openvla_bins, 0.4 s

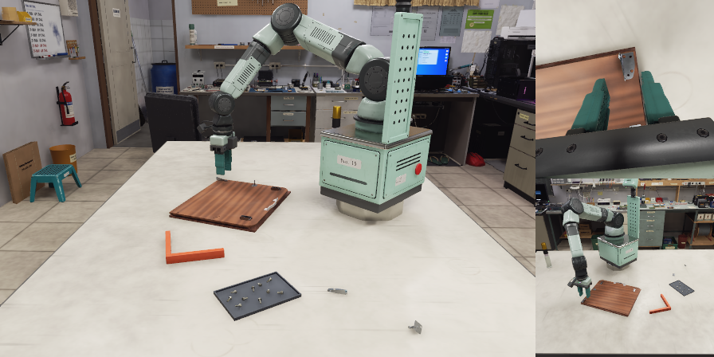R -149 -32 1386, 0 94 33, 35 -31 88, 40. Camera 487, 1 -94 -33

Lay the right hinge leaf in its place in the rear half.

134 130 109 128 130 129 161
